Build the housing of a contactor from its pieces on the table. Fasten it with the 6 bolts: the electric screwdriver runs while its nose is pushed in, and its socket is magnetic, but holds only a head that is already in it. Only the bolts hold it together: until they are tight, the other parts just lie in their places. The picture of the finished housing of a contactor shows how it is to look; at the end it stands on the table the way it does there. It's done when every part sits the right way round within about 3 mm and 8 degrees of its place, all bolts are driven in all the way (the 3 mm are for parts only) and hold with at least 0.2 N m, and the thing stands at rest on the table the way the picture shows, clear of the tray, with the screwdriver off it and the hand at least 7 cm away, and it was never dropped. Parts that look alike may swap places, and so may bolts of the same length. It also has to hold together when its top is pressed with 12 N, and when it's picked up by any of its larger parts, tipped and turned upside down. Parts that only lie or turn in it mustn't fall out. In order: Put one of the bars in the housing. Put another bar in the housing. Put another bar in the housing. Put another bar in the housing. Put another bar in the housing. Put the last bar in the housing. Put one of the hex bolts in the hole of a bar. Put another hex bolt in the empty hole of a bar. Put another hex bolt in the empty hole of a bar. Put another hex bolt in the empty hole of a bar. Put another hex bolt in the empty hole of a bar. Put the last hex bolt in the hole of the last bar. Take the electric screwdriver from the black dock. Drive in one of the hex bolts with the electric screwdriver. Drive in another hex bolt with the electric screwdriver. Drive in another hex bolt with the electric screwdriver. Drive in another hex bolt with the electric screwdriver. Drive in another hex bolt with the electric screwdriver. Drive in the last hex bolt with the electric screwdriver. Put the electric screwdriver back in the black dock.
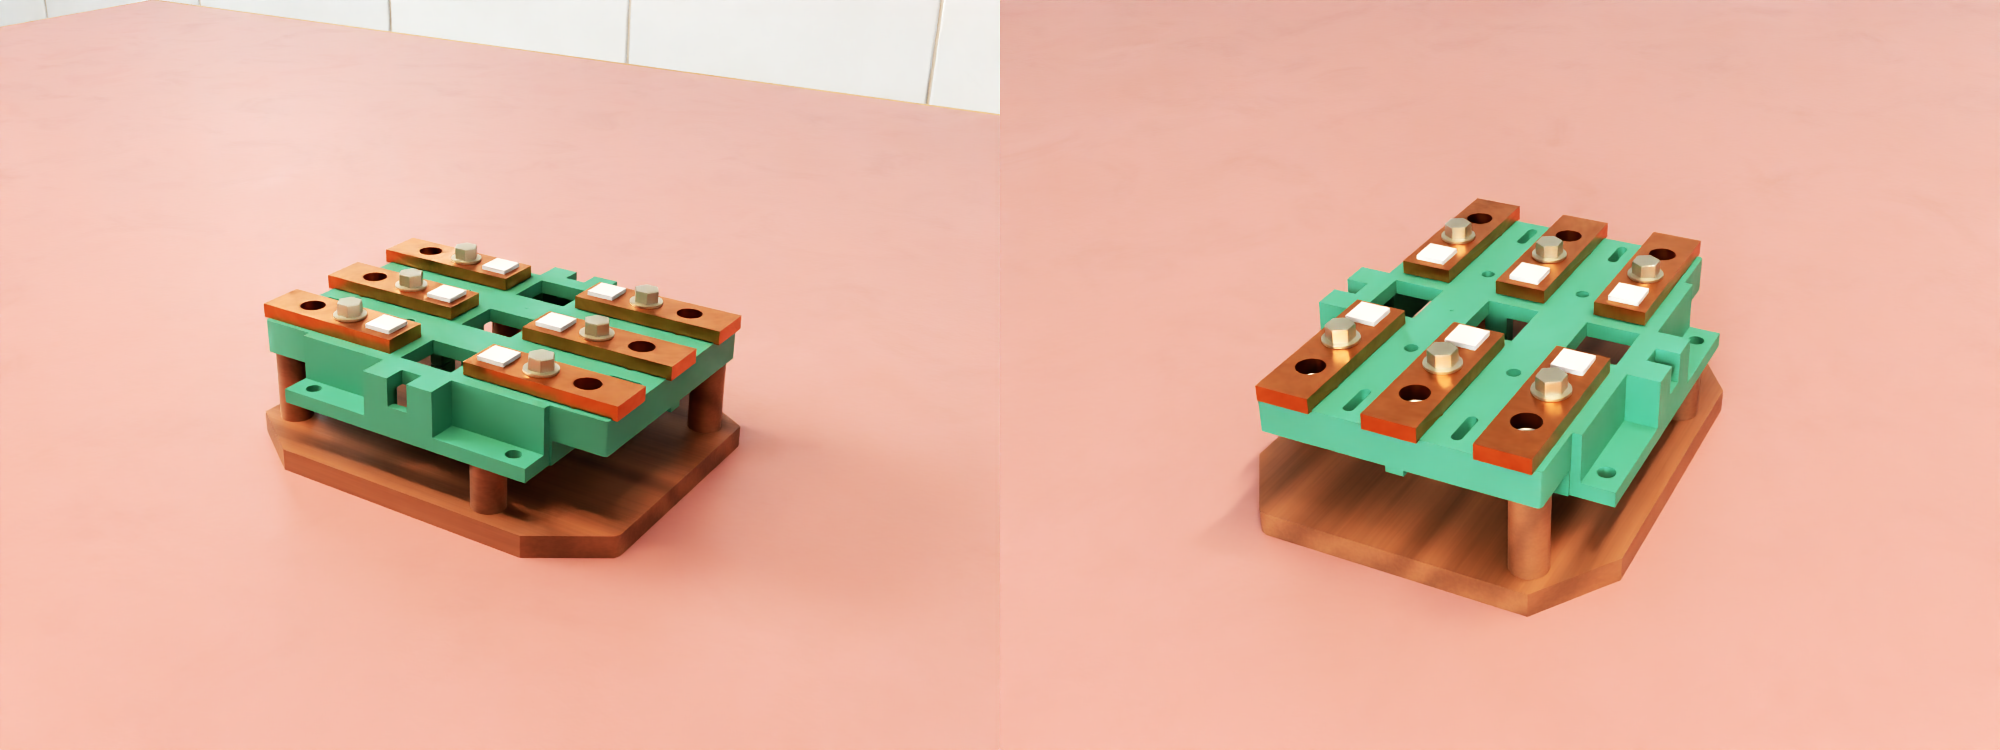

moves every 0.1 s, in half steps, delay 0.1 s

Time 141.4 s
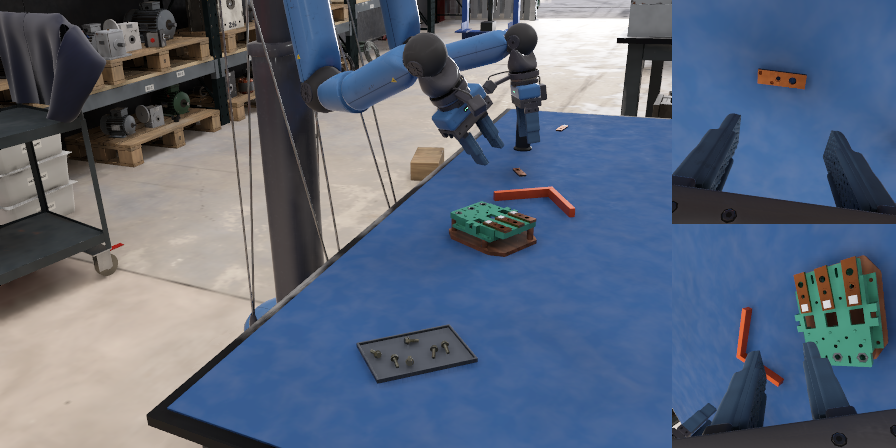C523 R565596549556580521431559459034e489573600 L609620641511599492500508600074e544573698

R488484560562500463500 L483558486510494513500
R486480561563500465500 L490542490505496509500
R485474559563500465500 L493526495502498503500
R486472552558500465500 L495514498501500502503
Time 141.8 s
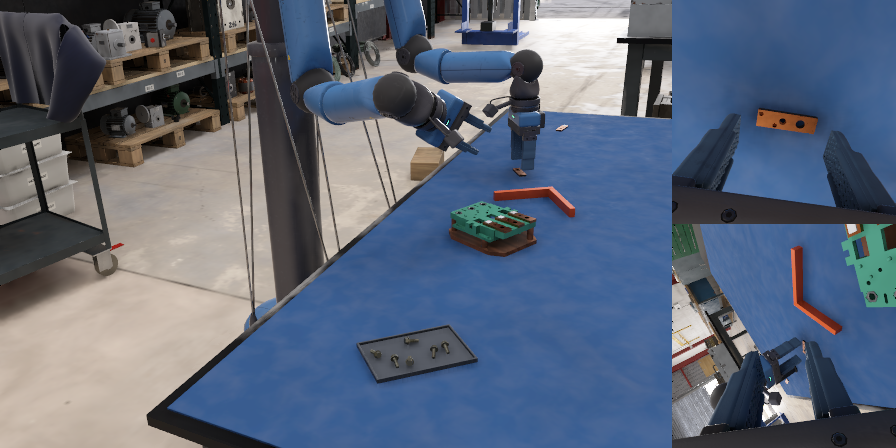C523 R563593563574545550451587494037e484574605 L605633637502600500493500600074e547572693

R487472542551498469500 L499504498500500500495
R487476530539498476506
R491482521526498485500
R495490512516500491500
